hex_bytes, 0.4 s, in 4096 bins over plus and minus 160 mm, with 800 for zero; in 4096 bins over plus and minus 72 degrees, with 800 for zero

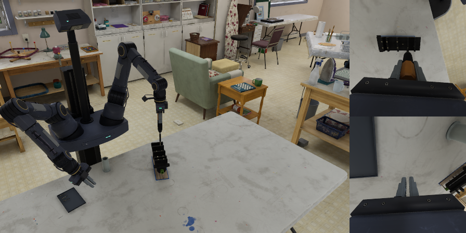R -432 1011 1029, 51 85 11, 42 -35 84, 7. L -79 777 1324, -1 100 0, -10 0 99, 28. Base. Camera 1081, 1 50 87, 100 -1 0

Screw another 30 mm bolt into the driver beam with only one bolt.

9D369973089090850DEBD800800800800800800FFF800800800
